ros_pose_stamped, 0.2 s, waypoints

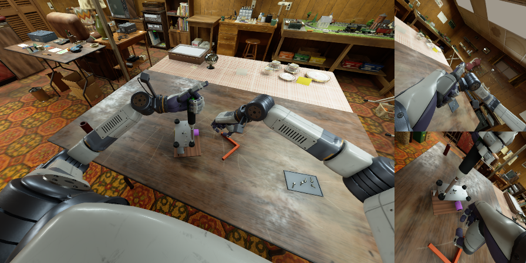R 530 77 172, 0 0 -100, 26 97 0, 7, tips 17 31 106, 18 63 108, 6 44 74, -10 40 66, -21 39 59. L 460 132 358, -26 -96 -4, -96 26 -3, 0, tips 65 -95 79, 22 -35 63, 5 -32 65, -11 -31 64, -28 -42 73. Base. Head 22 49. Camera 122 29 650, 60 24 -76, 37 -93 0
right_pose: {position: {x: 0.5297, y: 0.0774, z: 0.1716}, orientation: {x: 0.131, y: 0.991, z: 0.001, w: 0.000}}
right_gripper: {position: 0.0070}
right_thumb: {thumb_x: 0.0175, thumb_y: 0.0315, thumb_z: 0.1059}
right_index: {index_x: 0.0178, index_y: 0.0632, index_z: 0.1076}
right_middle: {middle_x: 0.0065, middle_y: 0.0438, middle_z: 0.0743}
right_ring: {ring_x: -0.0100, ring_y: 0.0400, ring_z: 0.0661}
right_little: {little_x: -0.0210, little_y: 0.0390, little_z: 0.0593}
left_pose: {position: {x: 0.4600, y: 0.1325, z: 0.3582}, orientation: {x: 0.429, y: -0.578, z: 0.429, w: 0.546}}
left_gripper: {position: 0.0000}
left_thumb: {thumb_x: 0.0654, thumb_y: -0.0952, thumb_z: 0.0794}
left_index: {index_x: 0.0222, index_y: -0.0352, index_z: 0.0627}
left_middle: {middle_x: 0.0049, middle_y: -0.0324, middle_z: 0.0651}
left_ring: {ring_x: -0.0111, ring_y: -0.0311, ring_z: 0.0644}
left_little: {little_x: -0.0284, little_y: -0.0416, little_z: 0.0732}
base: {forward: 0.0000, left: 0.0000, turn_left: 0.000}
head: {pan: 0.384, tilt: 0.862}

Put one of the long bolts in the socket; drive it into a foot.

right_pose: {position: {x: 0.5294, y: 0.0774, z: 0.1718}, orientation: {x: 0.131, y: 0.991, z: 0.001, w: 0.000}}
right_thumb: {thumb_x: 0.0175, thumb_y: 0.0313, thumb_z: 0.1059}
right_index: {index_x: 0.0177, index_y: 0.0635, index_z: 0.1076}
right_middle: {middle_x: 0.0064, middle_y: 0.0432, middle_z: 0.0740}
right_ring: {ring_x: -0.0100, ring_y: 0.0406, ring_z: 0.0657}
right_little: {little_x: -0.0210, little_y: 0.0397, little_z: 0.0590}
left_pose: {position: {x: 0.4587, y: 0.1330, z: 0.3541}, orientation: {x: 0.430, y: -0.580, z: 0.428, w: 0.544}}
left_thumb: {thumb_x: 0.0641, thumb_y: -0.0960, thumb_z: 0.0796}
left_index: {index_x: 0.0220, index_y: -0.0387, index_z: 0.0591}
left_middle: {middle_x: 0.0048, middle_y: -0.0369, middle_z: 0.0592}
left_ring: {ring_x: -0.0118, ring_y: -0.0343, ring_z: 0.0595}
left_little: {little_x: -0.0285, little_y: -0.0415, little_z: 0.0718}
head: {pan: 0.382, tilt: 0.862}
